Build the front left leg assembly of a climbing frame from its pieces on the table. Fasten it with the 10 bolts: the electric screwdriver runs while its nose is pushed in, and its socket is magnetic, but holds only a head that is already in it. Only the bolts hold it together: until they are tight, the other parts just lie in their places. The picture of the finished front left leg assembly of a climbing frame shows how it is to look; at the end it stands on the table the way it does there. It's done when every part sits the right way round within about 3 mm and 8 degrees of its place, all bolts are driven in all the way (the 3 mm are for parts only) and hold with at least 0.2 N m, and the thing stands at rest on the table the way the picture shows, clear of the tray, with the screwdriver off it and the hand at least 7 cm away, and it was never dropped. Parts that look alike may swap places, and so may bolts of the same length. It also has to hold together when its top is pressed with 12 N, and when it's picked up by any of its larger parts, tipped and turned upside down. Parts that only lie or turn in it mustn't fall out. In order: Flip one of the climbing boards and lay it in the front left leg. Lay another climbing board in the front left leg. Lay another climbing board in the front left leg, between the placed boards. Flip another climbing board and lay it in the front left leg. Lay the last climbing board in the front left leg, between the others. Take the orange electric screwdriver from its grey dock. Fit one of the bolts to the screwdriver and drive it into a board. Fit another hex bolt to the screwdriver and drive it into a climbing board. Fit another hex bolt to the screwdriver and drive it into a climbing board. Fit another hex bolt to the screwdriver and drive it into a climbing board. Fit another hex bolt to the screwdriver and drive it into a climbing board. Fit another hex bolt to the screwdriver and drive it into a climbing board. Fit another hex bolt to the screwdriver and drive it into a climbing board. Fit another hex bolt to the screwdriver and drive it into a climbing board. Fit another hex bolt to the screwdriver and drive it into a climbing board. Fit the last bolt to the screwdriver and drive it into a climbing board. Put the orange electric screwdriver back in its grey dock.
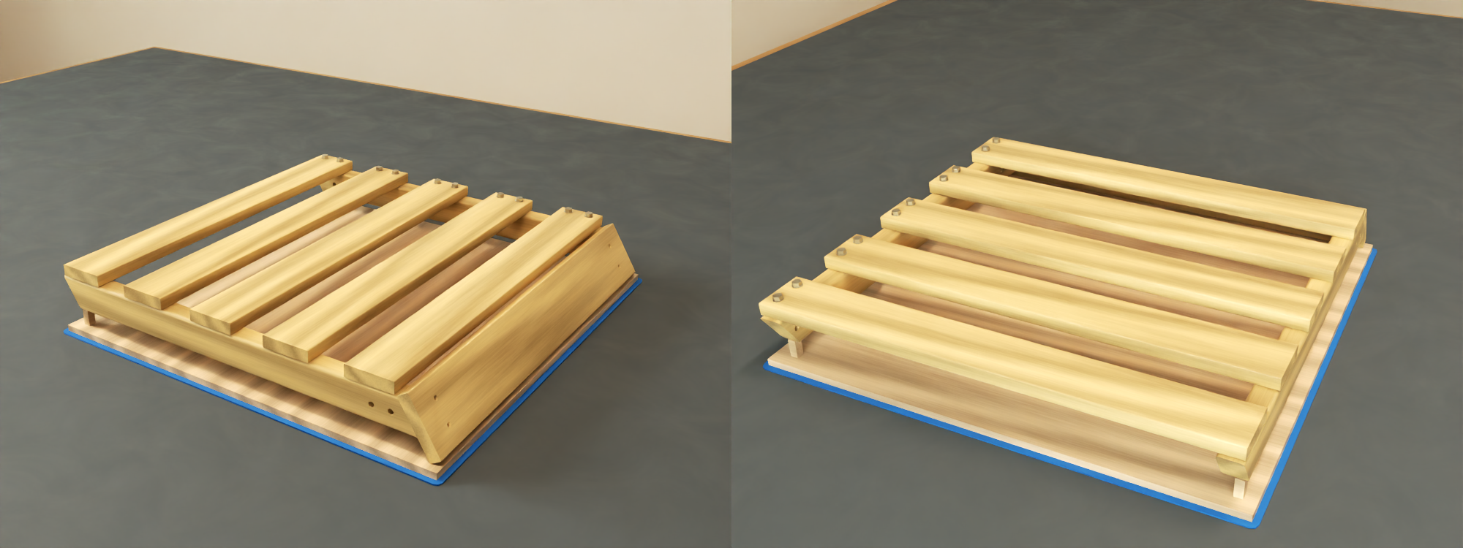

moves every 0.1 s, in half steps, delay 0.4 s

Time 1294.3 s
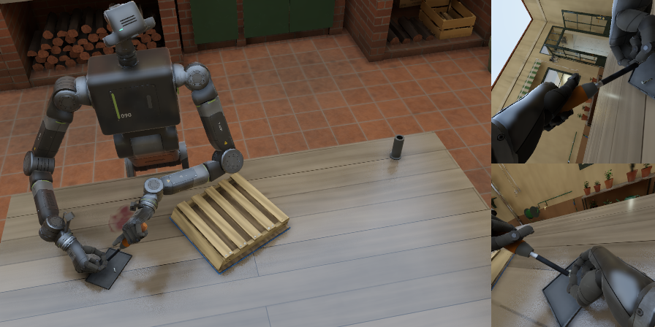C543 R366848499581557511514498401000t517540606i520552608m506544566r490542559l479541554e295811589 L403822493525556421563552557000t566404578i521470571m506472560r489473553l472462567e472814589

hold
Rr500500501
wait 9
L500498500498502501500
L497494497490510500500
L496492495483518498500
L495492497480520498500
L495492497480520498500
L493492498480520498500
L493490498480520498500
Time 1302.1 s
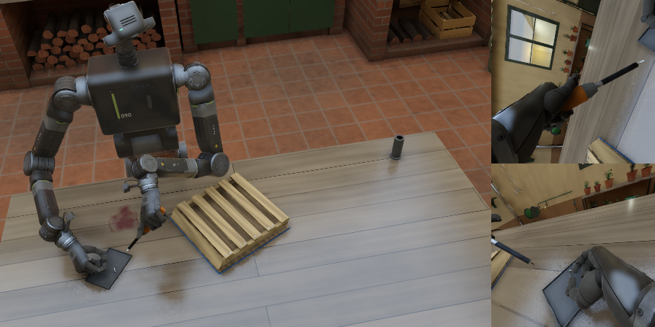C543 R366848499581557511514499401002t518535606i518559608m506545570r490540562l479539556e295811589 L427811505555578470527518595000t566404578i521470571m506472560r489473553l472462567e458816588

R513494500506520552500 L593478495507490484500
R512496498505528557500 L596482492506490485500e560478501
R513496497505534560500 L605482493507490484500
R514498499505542560500 L612480500507490484500
R516500500504548553500 L610478509506490482500
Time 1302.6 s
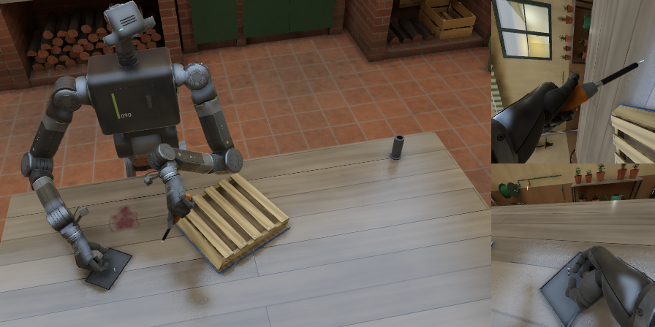C543 R367847499563578507505506400002t517534606i518559608m507544574r490540566l479539559e294810586 L452800509570568480520508598000t566404578i521470571m506472560r489473553l472462567e471812585

R517502502502552547500 L609476518506490482500
R518506503501554543500 L608478526508490481500
R515504503499544534500 L603482536506490482500
R510504502499532524500 L600484545506492482500e568470556
R504502502498518514500 L595486555507492484500
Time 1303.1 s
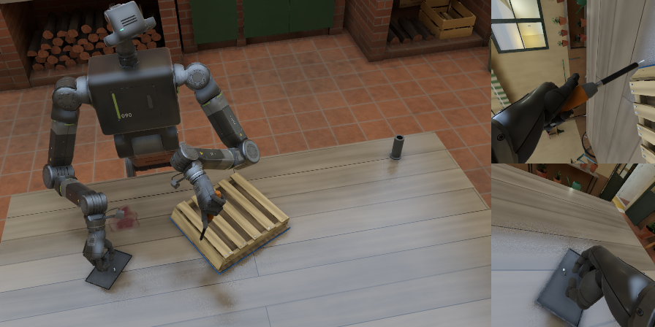C543 R369846499520598497467504406002t517534606i518559608m507544574r490540566l479539560e314818580 L480795509582557490512499599000t566404578i521470571m506472560r489473553l472462567e487806588

R501502502499508506500 L592486560507490484500
L590488564507490484500
R496500501 L589492567506492485500
L594500566504494489500e560434601
L592508560502496493500
